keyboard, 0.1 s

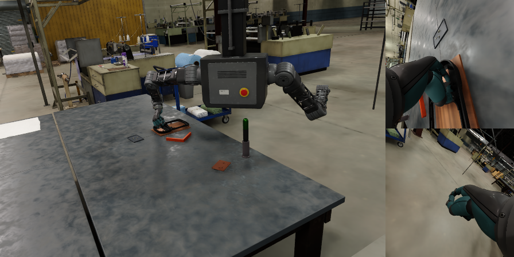R 875 707 2002, 4 100 7, 49 -8 87, 0, tips 33 78 94, 28 110 122, 6 40 64, -10 38 59. L -286 756 2023, 47 87 -14, 54 -15 83, 4, tips 16 -33 106, 19 -59 108, 6 -45 65, -10 -42 58. Base. Camera 772, -3 36 93, 100 8 0

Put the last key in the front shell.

L> z2
